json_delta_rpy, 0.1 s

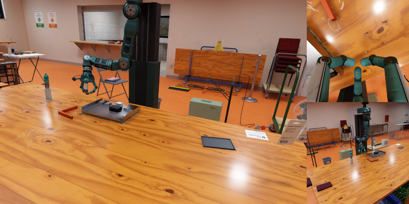R 250 -257 66, 1 1 -100, -86 -52 -1, 15, tips 0 -16 136, 14 8 137, -13 8 136. Base. Camera 1257 692 494, -86 -38 -34, -41 91 5

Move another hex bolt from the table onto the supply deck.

{"arm": {"position": {"x": -2.7, "y": -9.6, "z": -0.1}}}
